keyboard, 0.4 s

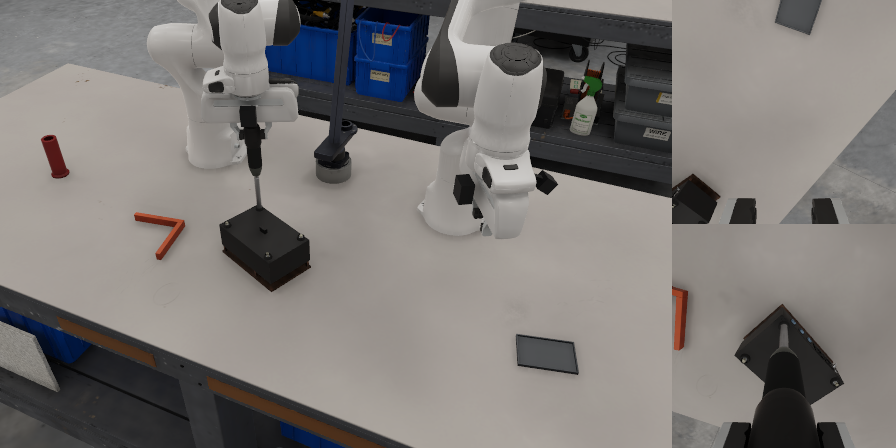R -177 649 1121, 0 100 0, 100 0 5, 37. L 246 606 772, 0 100 0, 12 0 -99, 32. Camera 1697, 0 63 78, 100 -1 0

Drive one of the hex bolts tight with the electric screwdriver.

R> x36
